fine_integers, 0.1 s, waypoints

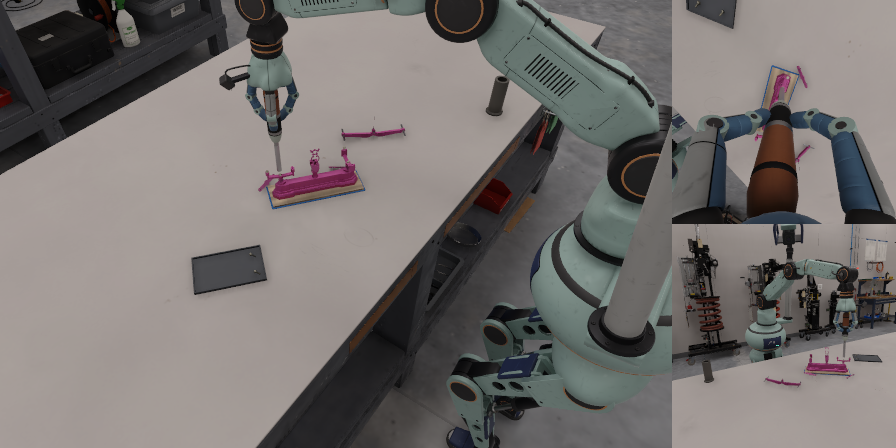R 627 160 224, 3 0 -100, 66 -75 2, 22, tips 0 -25 144, 14 7 142, -14 7 142. Base. Camera -13 787 836, 42 -55 -73, -80 -60 -1
62690,15962,22373,29292,10988,358,2194,0,-2526,14440,1404,709,14226,-1421,718,14199,0,0,0

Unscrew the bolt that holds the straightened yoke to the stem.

62595,15768,22373,30640,6685,418,709,0,364,12843,-595,-1192,12517,396,-905,12750,2,45,0
